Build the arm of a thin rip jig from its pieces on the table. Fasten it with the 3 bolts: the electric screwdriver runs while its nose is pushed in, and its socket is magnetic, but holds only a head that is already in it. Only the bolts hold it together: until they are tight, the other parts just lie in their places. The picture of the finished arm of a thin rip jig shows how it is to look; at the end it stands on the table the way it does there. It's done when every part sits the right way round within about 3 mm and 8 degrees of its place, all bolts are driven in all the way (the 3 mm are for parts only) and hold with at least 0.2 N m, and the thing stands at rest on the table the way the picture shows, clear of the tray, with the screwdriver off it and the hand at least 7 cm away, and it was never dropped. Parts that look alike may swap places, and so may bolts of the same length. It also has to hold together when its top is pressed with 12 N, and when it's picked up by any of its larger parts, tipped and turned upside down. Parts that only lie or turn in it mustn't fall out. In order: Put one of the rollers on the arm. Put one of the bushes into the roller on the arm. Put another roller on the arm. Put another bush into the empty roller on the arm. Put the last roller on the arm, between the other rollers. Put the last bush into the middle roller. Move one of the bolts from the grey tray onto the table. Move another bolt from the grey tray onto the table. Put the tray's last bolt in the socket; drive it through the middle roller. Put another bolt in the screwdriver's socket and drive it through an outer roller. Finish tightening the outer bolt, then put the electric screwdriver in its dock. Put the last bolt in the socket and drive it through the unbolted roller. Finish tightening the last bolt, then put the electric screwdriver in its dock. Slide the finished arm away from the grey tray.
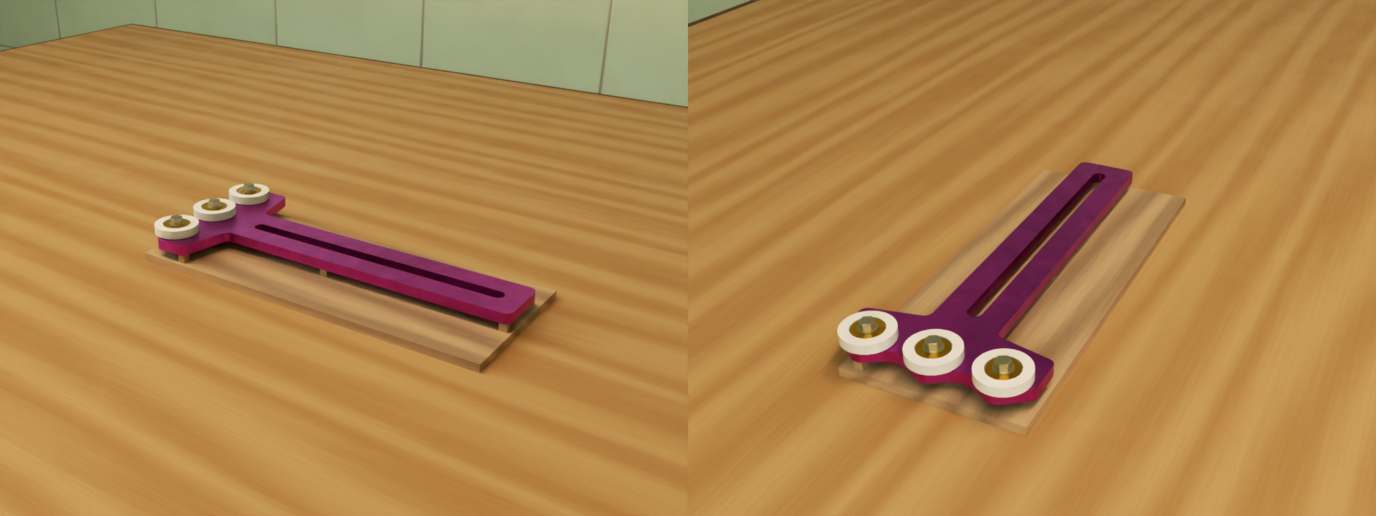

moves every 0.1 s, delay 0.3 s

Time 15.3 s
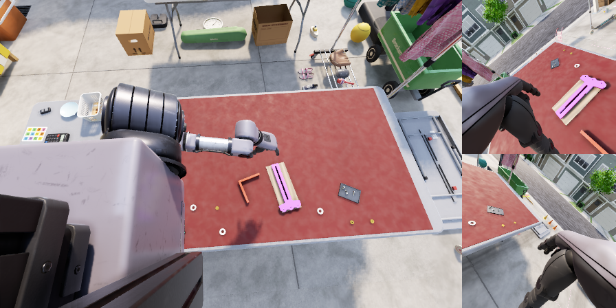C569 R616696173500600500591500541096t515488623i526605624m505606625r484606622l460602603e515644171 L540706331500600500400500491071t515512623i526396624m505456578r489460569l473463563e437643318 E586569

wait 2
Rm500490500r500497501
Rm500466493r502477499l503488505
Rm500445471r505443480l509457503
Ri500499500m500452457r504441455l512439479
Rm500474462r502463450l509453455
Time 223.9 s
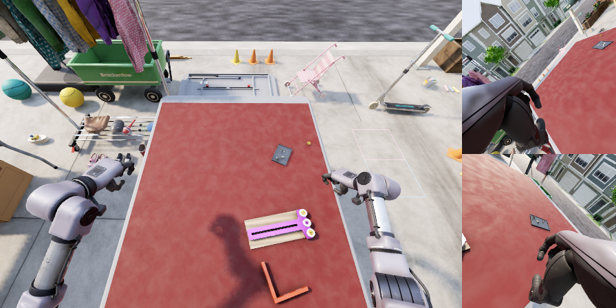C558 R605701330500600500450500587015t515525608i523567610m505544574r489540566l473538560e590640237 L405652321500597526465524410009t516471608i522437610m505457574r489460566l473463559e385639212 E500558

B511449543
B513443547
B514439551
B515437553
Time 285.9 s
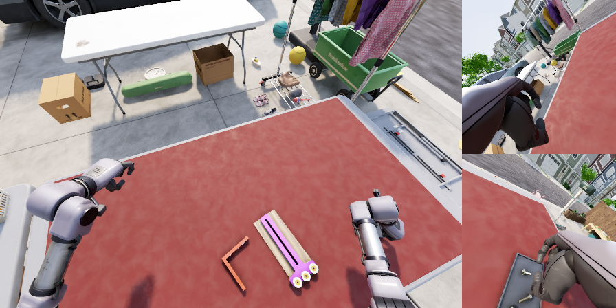C558 R652710289499600500594501466006t516531609i522561610m505543574r489540566l473538560e594644225 L410651319500597526465524409009t516471608i522437610m505457574r489460566l473463559e391638209 E500558

R500503500
R500501500
hold
hold
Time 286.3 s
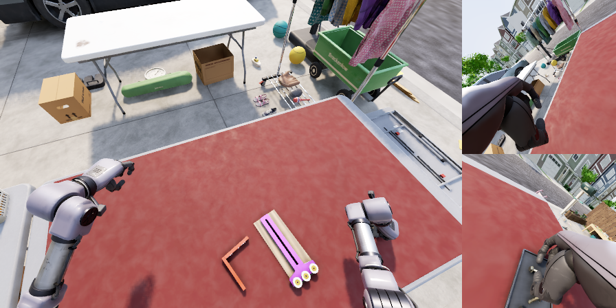C558 R652715290500600500594500467006t516531609i522561610m505543574r489540566l473538560e591644228 L410651319500597526465524409009t516471608i522437610m505457574r489460566l473463559e391638209 E500558

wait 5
R500501500
hold
R500502500
R500503500
R500504500
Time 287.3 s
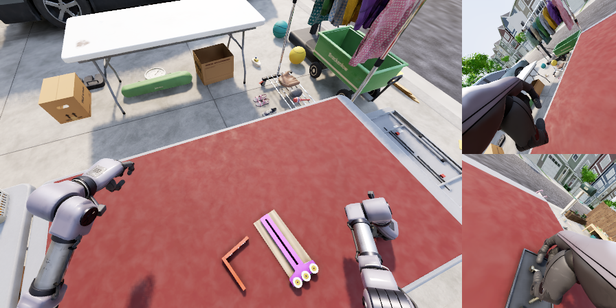C558 R652716290500600500594500467006t516531609i522561610m505543574r489540566l473538560e591644229 L410651319500597526465524409009t516471608i522437610m505457574r489460566l473463559e390638209 E500558

R500504500
R500503500
R500503500
R500500500
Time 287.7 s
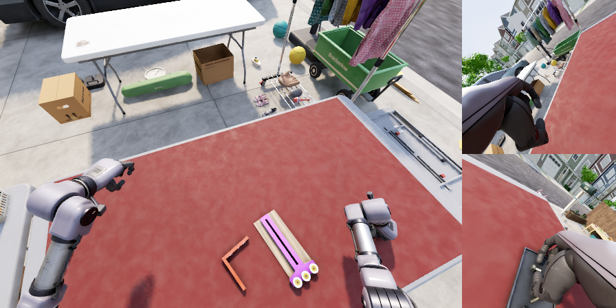C558 R652717290500600500594500467006t516531609i522561610m505543574r489540566l473538560e591644229 L410651319500597526465524409009t516471608i522437610m505457574r489460566l473463559e390638209 E500558

hold
hold
Ri500501500
hold
hold
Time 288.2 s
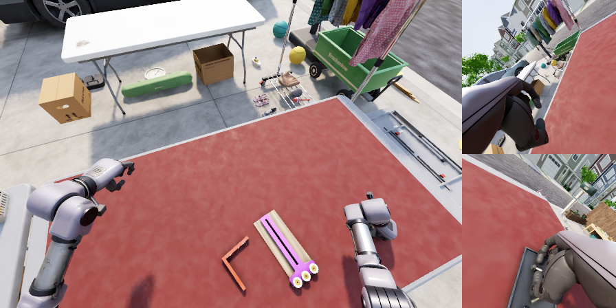C558 R652718290500600500594500467006t515531609i522561609m505543574r489540566l473538560e590644230 L410651319500597526465524409009t516471608i522437610m505457574r489460566l473463559e390638209 E500558

hold
hold
hold
hold
Ri500500501
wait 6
R499501500
R498502499501500501500t500501500i500499500
Rt500504500i500495500
Rt500505500
Ri500494499
Rt500503500i500494500
Rt500503500
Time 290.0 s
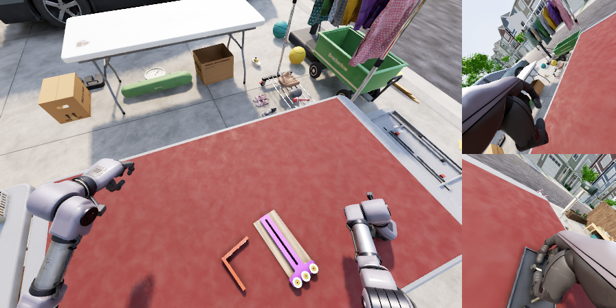C558 R652717290500600501594501467004t516533609i522560610m505543574r489540566l473538560e591644229 L410651319500597526465524409009t516471608i522437610m505457574r489460566l473463559e390638209 E500558

Ri500496500
Rt500499499i500499499
Rt501502498i500497497m500500498r500500498l500500498
Rt501504498i500496497m500500497r500500497
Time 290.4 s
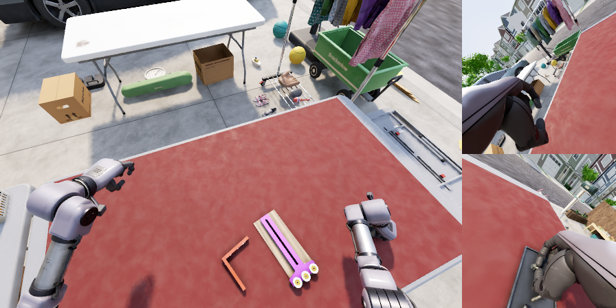C558 R652718290499600501594501467000t515537609i521553610m505543574r489540566l473538560e591644229 L410651319500597526465524409009t516471608i522437610m505457574r489460566l473463559e390638209 E500558

Rm500500497r500500497l500500497
Ri500497499m500500497r500500497
Rm500500497r500500497l500500498
Rt501503499m500500497r500500497l500500498
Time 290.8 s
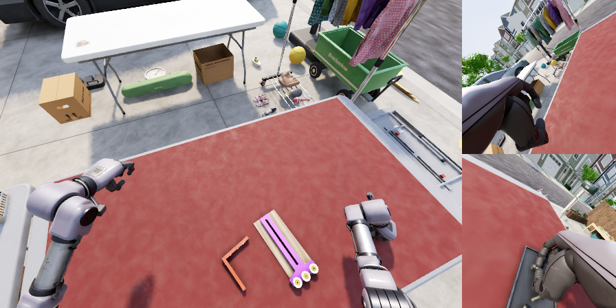C558 R652718290499600501594501467000t516537608i521551609m505544572r489540564l473538558e591644229 L410651319500597526465524409009t516471608i522437610m505457574r489460566l473463559e390638209 E500558

Rm500500497r500501497l500500498
Rm500500497l500501498
Rm500501498r500501499
Rl500501499
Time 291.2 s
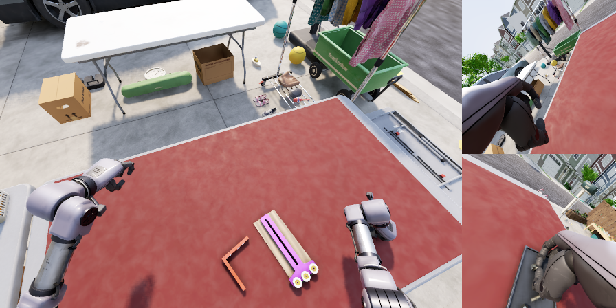C558 R652718290499600501594501467000t516538608i521551609m505544569r489540560l473538556e591644229 L410651319500597526465524409009t516471608i522437610m505457574r489460566l473463559e390638209 E500558

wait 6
Rm500499501r500500501
Rm500499502l500500501
Rr500500502
hold
Rm500500501
hold
hold
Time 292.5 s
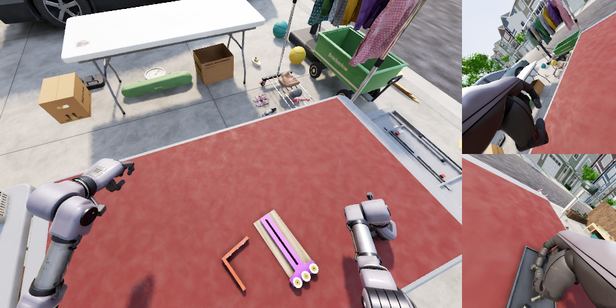C558 R652718290499600501594501467000t516538608i521551609m505543567r488541560l473539554e591644229 L410651319500597526465524409009t516471608i522437610m505457574r489460566l473463559e390638209 E500558

Rl500499501
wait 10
Rt500503499
hold
hold
Rt501503499i500496498
hold
hold
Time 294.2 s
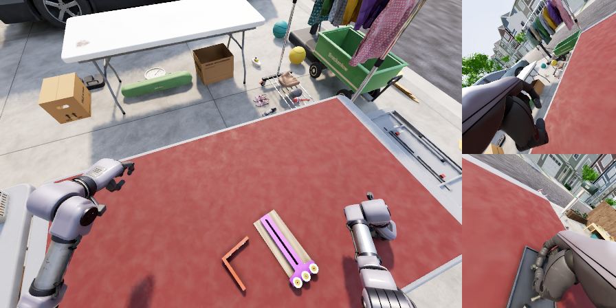C558 R652718290499600501594501467000t515538608i521551609m505544568r488541561l473538555e591644229 L410651319500597526465524409009t516471608i522437610m505457574r489460566l473463559e390638209 E500558

hold
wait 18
R500499500
R500496500
R500492500
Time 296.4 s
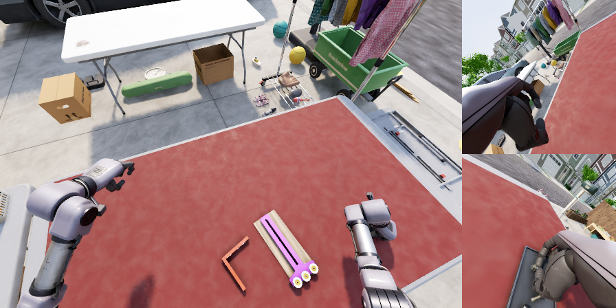C558 R652718290499600501594501467000t515538608i521551609m505544568r488541561l473538555e591644229 L410651319500597526465524409009t516471608i522437610m505457574r489460566l473463559e390638209 E500558

R498490500500498500500
R495490502500496500500
R492489504500495500500
R489489506500493500500
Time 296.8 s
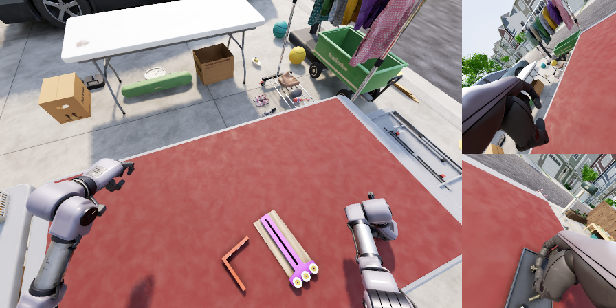C558 R652715290499600501594501467000t515538608i521551609m505544568r488541561l473538555e591644228 L410651319500597526465524409009t516471608i522437610m505457574r489460566l473463559e390638209 E500558

R486490507500490500500
R482492509500487500500
R478495510500485500500
R476498512500483500500
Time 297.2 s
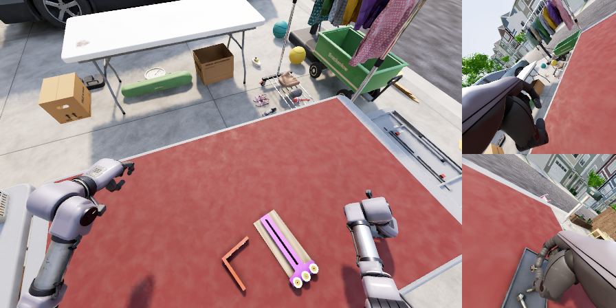C558 R648711292499600501597501477000t515538608i521551609m505544568r488541561l473538555e591645224 L410651319500597526465524409009t516471608i522437610m505457574r489460566l473463559e390638209 E500558

R475499513500482500500
R474499513500482500500
R474498513500482501500
R475498513500482501500
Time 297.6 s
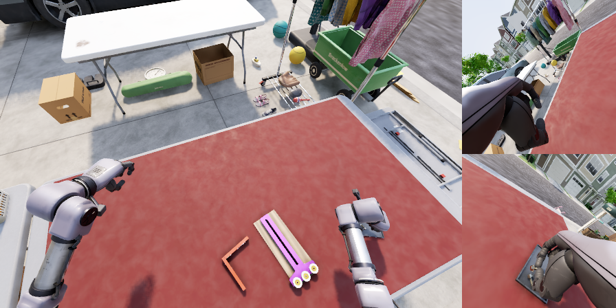C558 R638709297500600500600500500000t515538608i521551609m505544568r488541561l473538555e588648219 L410651319500597526465524409009t516471608i522437610m505457574r489460566l473463559e390638209 E500558

R475499513500482500500
R475499513500482500500
R474499513501481501500
R475498513501482500500
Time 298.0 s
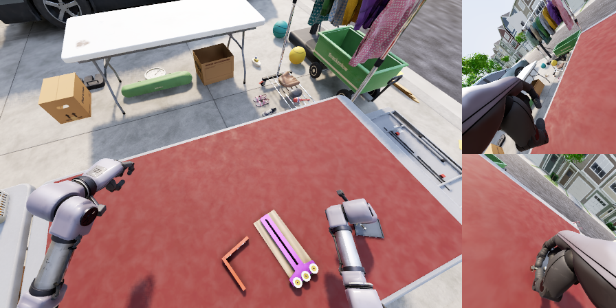C558 R626708303499600500596501528000t515538608i521551609m505544568r488541561l473538555e583651216 L410651319500597526465524409009t516471608i522437610m505457574r489460566l473463559e391638209 E500558

R474498512500482500500
R473498512500482501500
R474498512500482501500
R475498513500482500500
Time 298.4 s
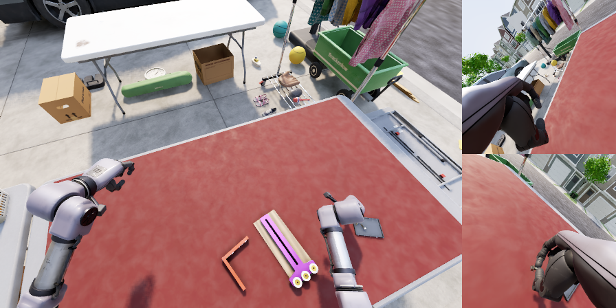C558 R615707308500600500584500554000t515538608i521551609m505544568r488541561l473538555e578652215 L410651319500597526465524409009t516471608i522437610m505457574r489460566l473463559e390638209 E500558

R475498514501482500500
R475499513501481500500
R474499512500481501500
R474498513500482501500
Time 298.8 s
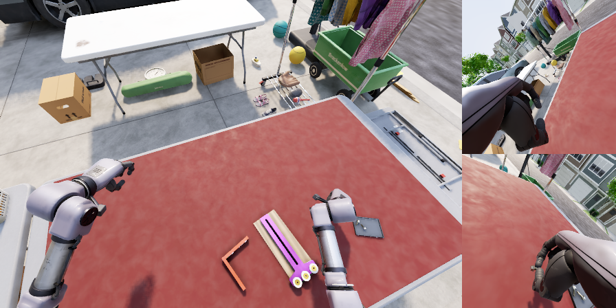C558 R603706314500600500566501575000t515538608i521551609m505544568r488541561l473538555e572654215 L410651319500597526465524409009t516471608i522437610m505457574r489460566l473463559e390638209 E500558

R475498513500482500500
R474498513500482500500
R474499512500482501500
R475499513500482501500
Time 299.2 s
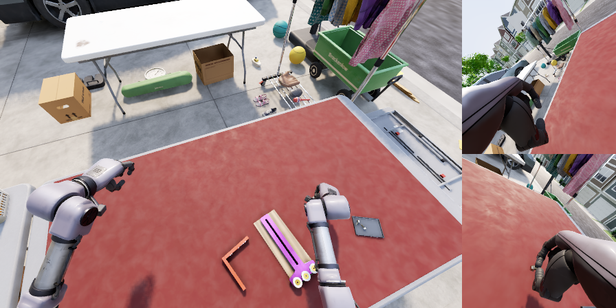C558 R592705320500600500542500591000t515538608i521551609m505544568r488541561l473538555e568654217 L410651319500597526465524409009t516471608i522437610m505457574r489460566l473463559e391638209 E500558

R475498513500482500500
R474498513500481500500
R474499513500481501500
R475499513500482501500
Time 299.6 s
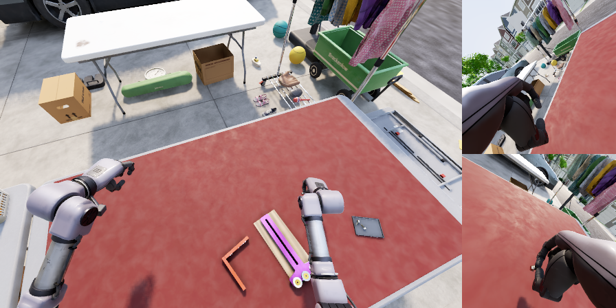C558 R581705325500600500516501599000t515538608i521551609m505544568r488541561l473538555e564654221 L410651319500597526465524409009t516471608i522437610m505457574r489460566l473463559e391638209 E500558

R476498513500483500500
R475498513501482500500
R476498512500483501500t502503499
R480499509500486501500
